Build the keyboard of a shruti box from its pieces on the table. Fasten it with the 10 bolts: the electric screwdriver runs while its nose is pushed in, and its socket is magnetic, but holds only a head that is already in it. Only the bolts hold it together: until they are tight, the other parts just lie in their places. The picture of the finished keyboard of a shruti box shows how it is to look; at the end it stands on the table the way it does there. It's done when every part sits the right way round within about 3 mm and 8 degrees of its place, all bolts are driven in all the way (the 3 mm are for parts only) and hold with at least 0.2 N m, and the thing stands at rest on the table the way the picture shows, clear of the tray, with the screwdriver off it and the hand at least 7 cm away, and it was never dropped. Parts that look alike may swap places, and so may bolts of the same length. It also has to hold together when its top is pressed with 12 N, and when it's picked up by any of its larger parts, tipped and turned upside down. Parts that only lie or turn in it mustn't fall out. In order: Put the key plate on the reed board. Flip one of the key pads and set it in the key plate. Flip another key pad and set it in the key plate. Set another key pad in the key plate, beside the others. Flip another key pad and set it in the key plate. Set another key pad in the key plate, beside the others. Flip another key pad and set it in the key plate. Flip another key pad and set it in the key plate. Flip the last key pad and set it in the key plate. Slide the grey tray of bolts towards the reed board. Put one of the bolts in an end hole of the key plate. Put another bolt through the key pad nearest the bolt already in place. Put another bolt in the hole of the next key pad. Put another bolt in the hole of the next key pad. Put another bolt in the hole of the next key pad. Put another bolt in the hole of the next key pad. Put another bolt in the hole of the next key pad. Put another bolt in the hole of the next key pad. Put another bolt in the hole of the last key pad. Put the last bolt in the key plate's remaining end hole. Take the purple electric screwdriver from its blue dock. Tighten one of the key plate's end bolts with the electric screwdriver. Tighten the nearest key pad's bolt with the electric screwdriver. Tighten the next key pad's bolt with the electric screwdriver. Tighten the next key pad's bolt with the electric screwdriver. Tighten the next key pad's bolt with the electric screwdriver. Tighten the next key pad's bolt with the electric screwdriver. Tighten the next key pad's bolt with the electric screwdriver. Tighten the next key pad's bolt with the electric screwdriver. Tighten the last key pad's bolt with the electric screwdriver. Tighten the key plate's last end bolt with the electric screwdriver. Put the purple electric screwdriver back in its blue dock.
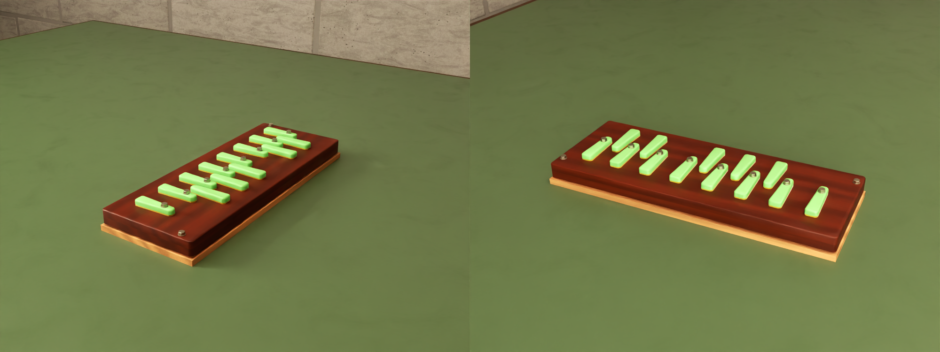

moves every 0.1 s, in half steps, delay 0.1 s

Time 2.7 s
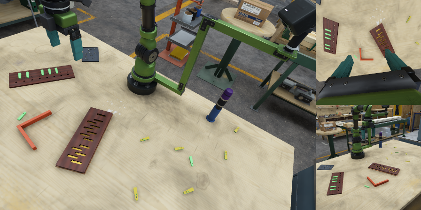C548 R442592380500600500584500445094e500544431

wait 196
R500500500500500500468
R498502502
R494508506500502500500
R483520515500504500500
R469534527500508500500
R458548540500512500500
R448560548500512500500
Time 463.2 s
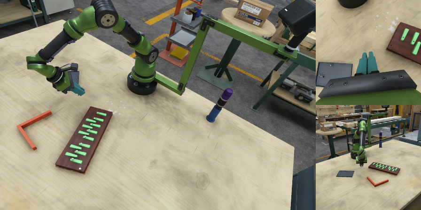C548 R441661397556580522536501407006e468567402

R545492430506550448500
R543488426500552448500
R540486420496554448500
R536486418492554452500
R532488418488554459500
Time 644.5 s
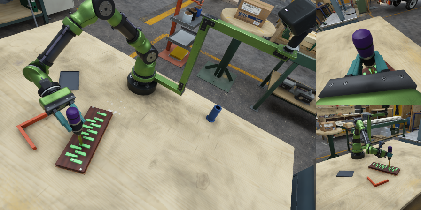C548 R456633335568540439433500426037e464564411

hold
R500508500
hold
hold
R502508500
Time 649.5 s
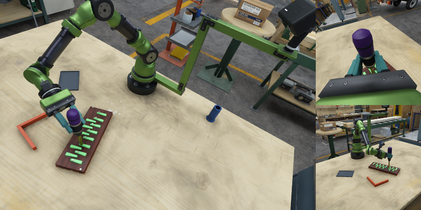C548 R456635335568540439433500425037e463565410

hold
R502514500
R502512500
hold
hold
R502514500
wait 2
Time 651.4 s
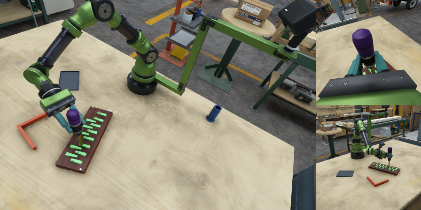C548 R456635335568540439433500426037e464565409

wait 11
R502512500
R502508502
R504504502498500502500
R506502506494500504500
R510502510492500508500
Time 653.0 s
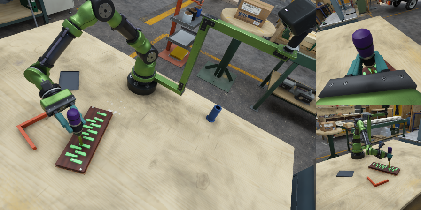C548 R456635335568540438433498426037e465564410

R513504513490500510500
R515506515488500511500
R515508515487500513500
R515508515487500513500
R515508515487500513500
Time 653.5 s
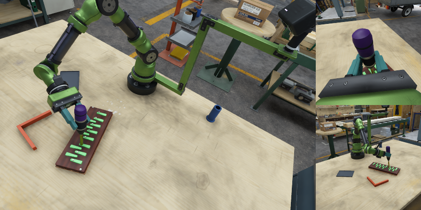C548 R460635339563539433434483427037e468560414

R517508517487498515500
R517510519485498515500
R517510519485500515500
R515506513488500511500
R508502508492498506500
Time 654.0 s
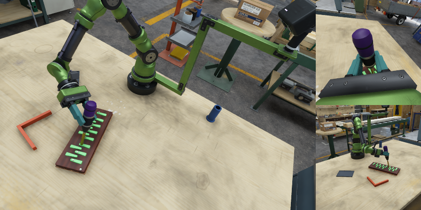C548 R464637343558537427437463431037e470557418

R504494504
R502488500500500500500
R498482498504500500500
R492480496508502498500
R488484495514502491500
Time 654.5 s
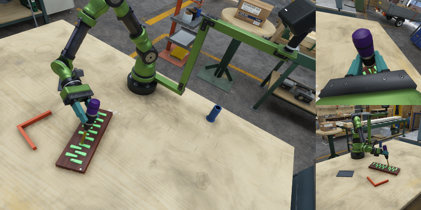C548 R465635344558538428439462431037e472556419

R484490493518502489500
R482494491519502487500
R482494491519500485500
R482494491515500483500
R482494493513500481500
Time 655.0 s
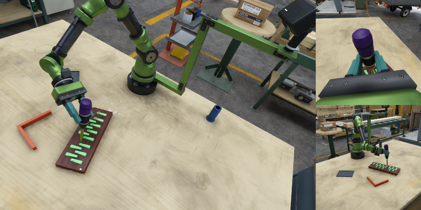C548 R460632342561543434435481427037e471557417

R482492493511500481500
R482492491509500484500
R488494495508500490500
R494496498504500494500
hold
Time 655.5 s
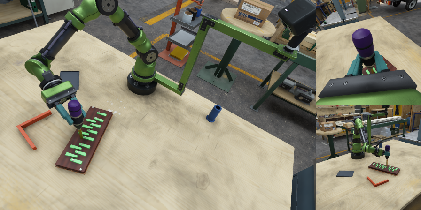C548 R456631340568541439433499425037e466561414

R500498500
hold
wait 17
R500498502
R502498504
R506500508
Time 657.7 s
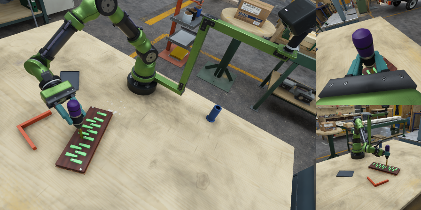C548 R456631340568540439433500426037e466561414

R511500514
R511500512
R506502506
R504502504
R502502502
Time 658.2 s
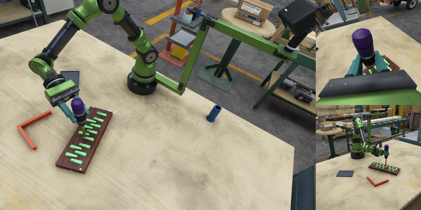C548 R458631343568540439433500426037e467560415

hold
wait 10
R500500500
hold
R498502500
R498502500
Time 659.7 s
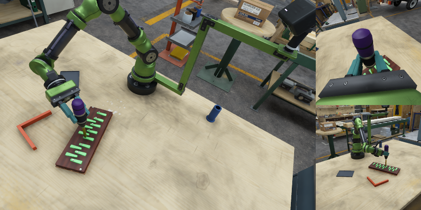C548 R458632343568540439433500426037e467560415

R500502500
R500504500
R502504500
R502506502
hold
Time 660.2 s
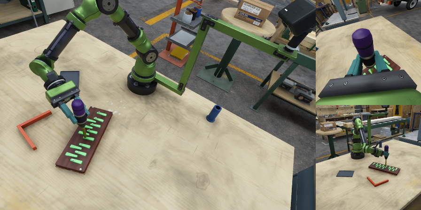C548 R458633343568540439433499426037e467561414

R500506500
R500508500
R500508500
hold
R500506500
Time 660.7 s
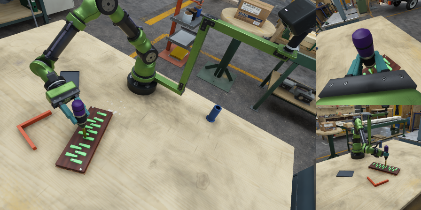C548 R458633343568540439433500426037e466561414

hold
hold
R500504500
hold
hold
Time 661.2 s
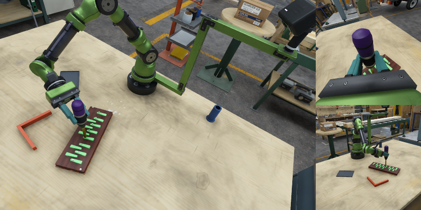C548 R458633343568540439433500426037e466561414

hold
hold
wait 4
R500506500
R500508500
hold
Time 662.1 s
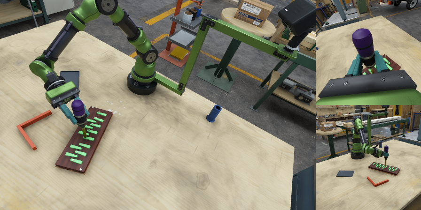C548 R458634343568540439433500426037e466561414

hold
R500508502
hold
hold
R500508500
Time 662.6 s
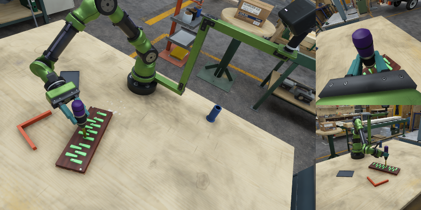C548 R458634343568539439433500426037e466561414

hold
hold
R502508500
hold
R500508500
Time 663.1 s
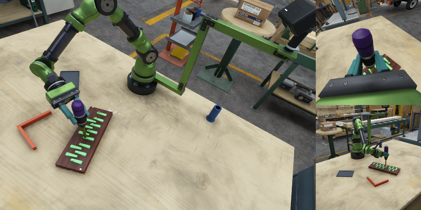C548 R458634343568540439433500426037e466561414

hold
hold
hold
hold
hold
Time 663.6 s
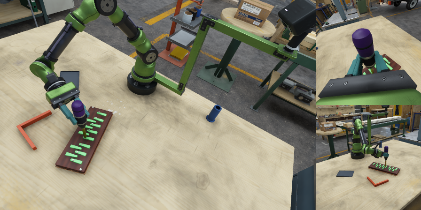C548 R458634343568540439433500426037e466562414

hold
hold
R502510500
R502512500
hold
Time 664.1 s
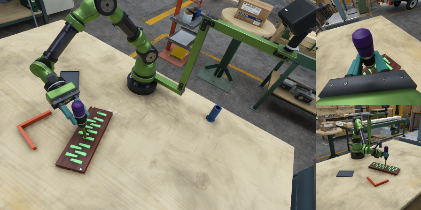C548 R458635343568540439433500426037e466562414

hold
R500512500
hold
hold
R502512502
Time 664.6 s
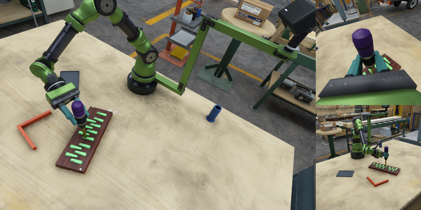C548 R457635343568539439433500426037e465562414

hold
hold
R502512500
hold
hold
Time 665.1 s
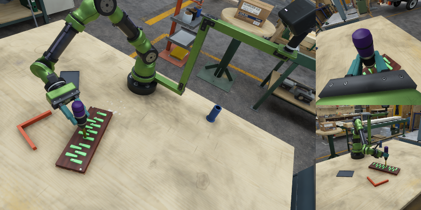C548 R458635343568539439433500426037e465562414

R502514500
hold
hold
R502512500
hold
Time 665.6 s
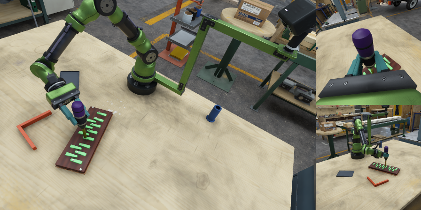C548 R458635343568540439433500426037e465562414

hold
hold
R502512500
hold
hold
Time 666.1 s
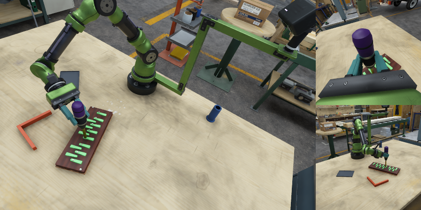C548 R458635343568540439433500426037e465562414

R500514502
hold
R502512500
hold
hold
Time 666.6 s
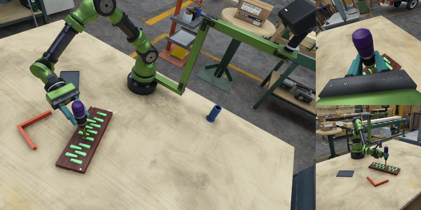C548 R458635343569539439434500425037e465562414

hold
hold
hold
hold
hold
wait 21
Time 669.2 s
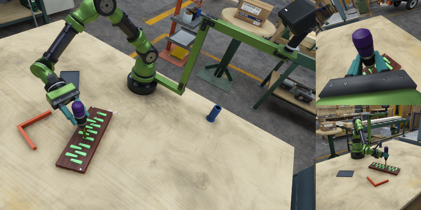C548 R458635343568539439433500426037e465562414

hold
hold
hold
hold
hold
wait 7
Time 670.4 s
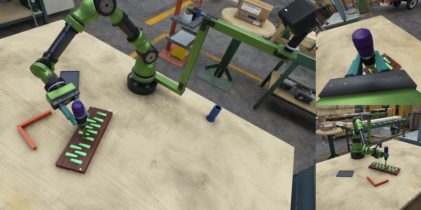C548 R458635343568539439433500426037e465562414

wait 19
R502510502
R504506502
R504502504498500504500
R508500508494500506500
R511502512492500508500
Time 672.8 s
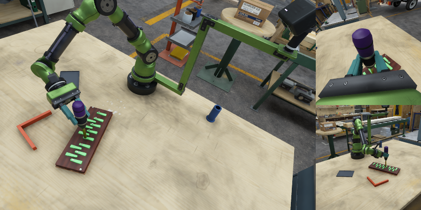C548 R458635343568540438433498426037e466561414

R513504513490500510500
R515506515489500513500
R515506515487500513500
R515506515487498513500
R515506515487498513500
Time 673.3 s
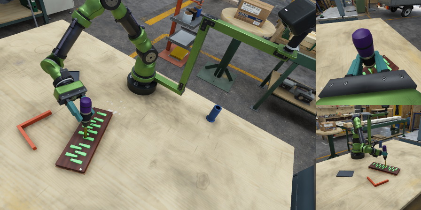C548 R462635347563539433434482427037e469557419

R517508517485500515500
R517510517485500515500
R517510517485498515500
R513506513488498511500
R508500508494498506500
